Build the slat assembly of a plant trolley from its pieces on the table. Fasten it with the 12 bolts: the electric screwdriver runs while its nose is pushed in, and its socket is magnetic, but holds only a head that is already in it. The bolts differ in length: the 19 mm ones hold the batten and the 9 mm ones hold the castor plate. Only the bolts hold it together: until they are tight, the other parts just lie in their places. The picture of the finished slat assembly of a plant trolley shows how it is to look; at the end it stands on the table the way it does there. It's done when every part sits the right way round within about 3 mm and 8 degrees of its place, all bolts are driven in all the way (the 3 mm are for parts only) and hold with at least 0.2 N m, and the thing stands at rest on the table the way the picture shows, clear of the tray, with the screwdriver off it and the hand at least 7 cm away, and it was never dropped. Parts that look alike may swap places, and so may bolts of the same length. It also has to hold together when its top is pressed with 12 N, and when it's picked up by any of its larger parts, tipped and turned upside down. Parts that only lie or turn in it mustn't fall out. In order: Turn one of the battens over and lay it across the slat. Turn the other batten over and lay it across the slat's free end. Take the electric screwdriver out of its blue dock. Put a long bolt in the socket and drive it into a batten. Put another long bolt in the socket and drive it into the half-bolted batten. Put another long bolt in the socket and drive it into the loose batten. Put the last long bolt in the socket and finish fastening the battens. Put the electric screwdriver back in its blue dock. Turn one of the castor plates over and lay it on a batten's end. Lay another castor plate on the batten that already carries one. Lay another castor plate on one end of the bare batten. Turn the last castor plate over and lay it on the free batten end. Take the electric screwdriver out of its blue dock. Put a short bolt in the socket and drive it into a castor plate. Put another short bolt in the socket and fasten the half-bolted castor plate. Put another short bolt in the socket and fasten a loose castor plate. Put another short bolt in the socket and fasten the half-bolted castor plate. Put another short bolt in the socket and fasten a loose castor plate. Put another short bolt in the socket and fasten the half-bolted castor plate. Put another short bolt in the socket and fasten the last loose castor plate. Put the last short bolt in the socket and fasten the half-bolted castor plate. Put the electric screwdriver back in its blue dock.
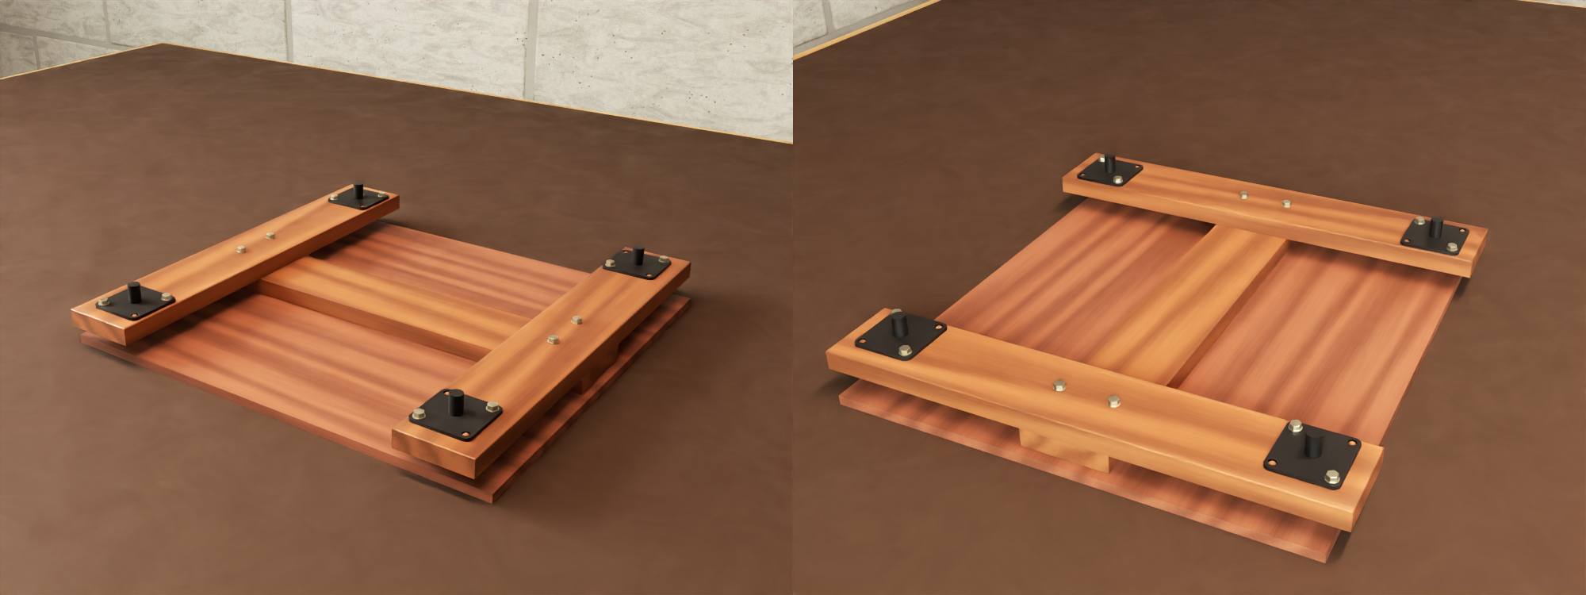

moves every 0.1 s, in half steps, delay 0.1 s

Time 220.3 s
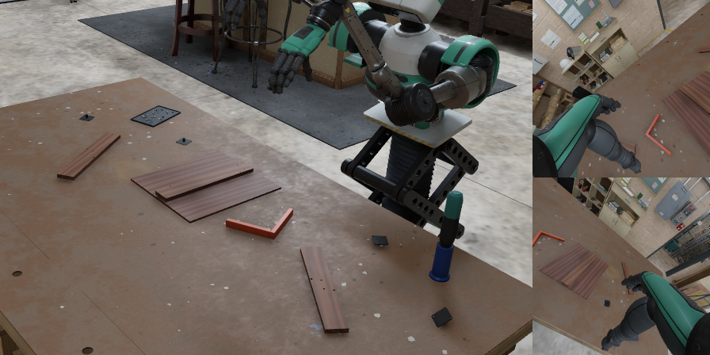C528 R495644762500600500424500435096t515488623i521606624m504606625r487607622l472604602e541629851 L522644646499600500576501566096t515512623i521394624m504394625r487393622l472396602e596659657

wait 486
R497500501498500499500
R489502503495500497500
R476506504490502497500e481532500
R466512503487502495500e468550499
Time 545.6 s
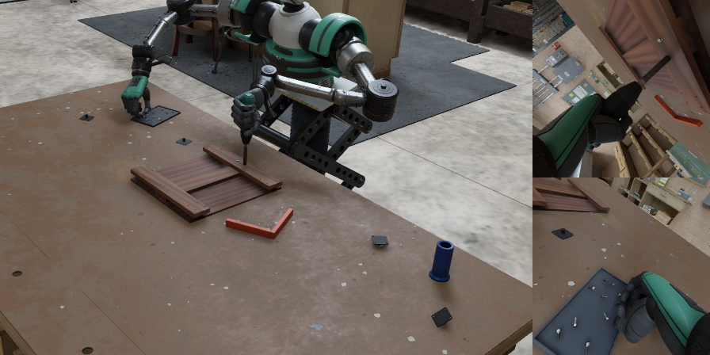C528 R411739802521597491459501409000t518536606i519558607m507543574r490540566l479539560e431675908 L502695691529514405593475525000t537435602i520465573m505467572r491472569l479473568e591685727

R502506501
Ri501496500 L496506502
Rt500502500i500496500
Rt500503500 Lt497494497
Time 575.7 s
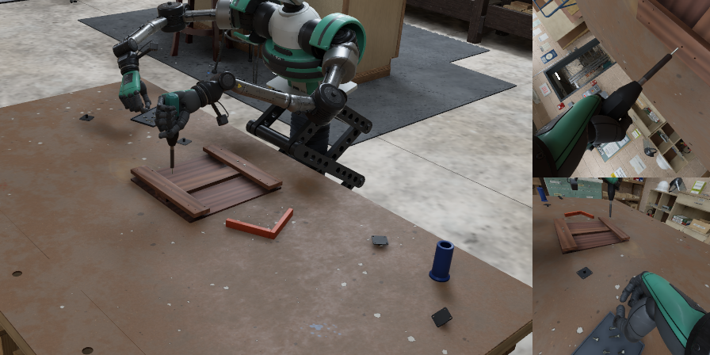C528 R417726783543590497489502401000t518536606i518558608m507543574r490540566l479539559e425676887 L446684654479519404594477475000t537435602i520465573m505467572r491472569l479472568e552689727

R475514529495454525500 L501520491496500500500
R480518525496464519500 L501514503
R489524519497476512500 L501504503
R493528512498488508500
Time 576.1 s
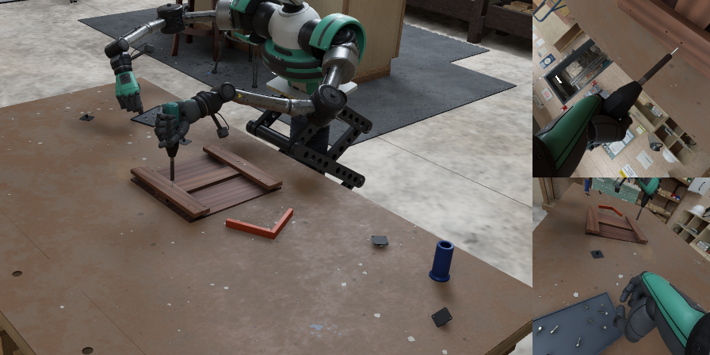C528 R411729788529596504517499402000t518536606i518558608m507543574r490540566l479539559e425678885 L446687650479512403594475476000t537435602i520465573m505467572r491472569l479472568e551690727

R499530506
R501520503
L501496503503500499500l498489479
R499498502500500500500
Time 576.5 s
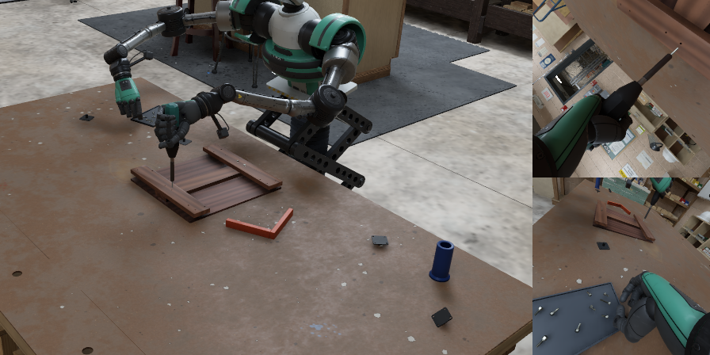C528 R410735790524597505525499403000t518536606i518558608m507543574r490540566l479539559e425680885 L446688650479512403594475476000t537435602i520465573m505467572r491472569l479472568e552691727

hold
Lt497493496
R502498501 Ll499489479
hold
Li501492481
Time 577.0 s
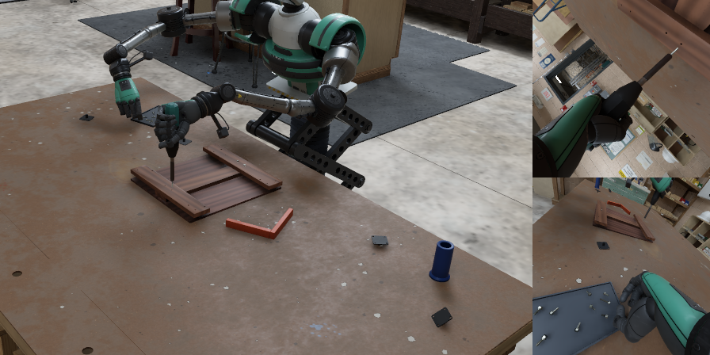C528 R410735790524597505525499403000t518536606i518558608m507543574r490540566l479539559e425680885 L446688650479513403594475476000t537435602i520465573m506467572r491472569l479473568e551690727

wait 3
Lm500491483r498487479
hold
hold
Lt497494496
hold
Li502492480
hold
hold
Ll500489478
hold
hold
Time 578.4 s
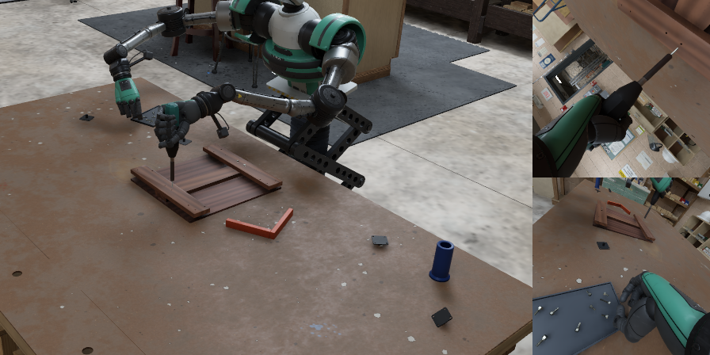C528 R410735790524597505525499403000t518536606i518558608m507543574r490540566l479539559e425680885 L446688650479513403594475476000t537434601i519465573m506467572r491472569l479472568e551690727

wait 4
L499502502l499489479
L499508502
L499510502
L499504502t497495497
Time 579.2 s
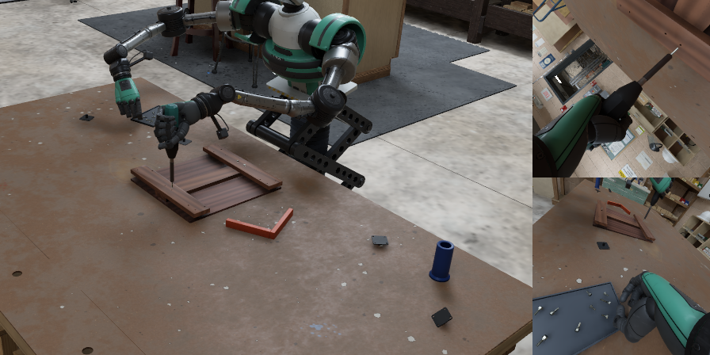C528 R410735790524597505525499403000t518536606i518558608m507543574r490540566l479539559e425680885 L446689650479513403594475476000t537434601i519465573m506467572r491472569l479472568e551691727

L501500503
hold
hold
hold
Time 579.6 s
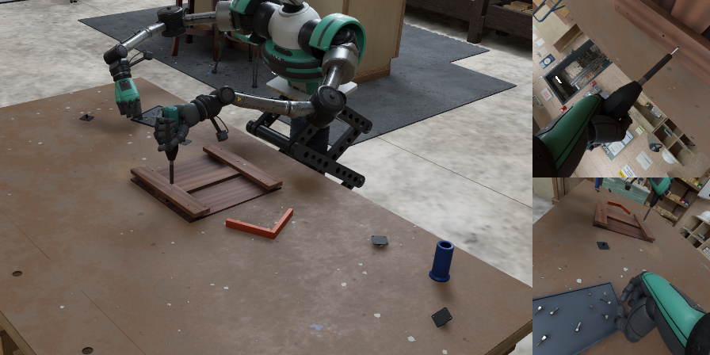C528 R410735790524597505525499403000t518536606i518558608m507543574r490540566l479539559e425680885 L446690650479513403594475476000t537435601i519465573m506467572r491472569l479472568e551691727

hold
Lr499487479
Ll499489479
hold
hold
Lt497495498
hold
hold
Lm500491482
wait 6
Lt497494496
hold
L502496504
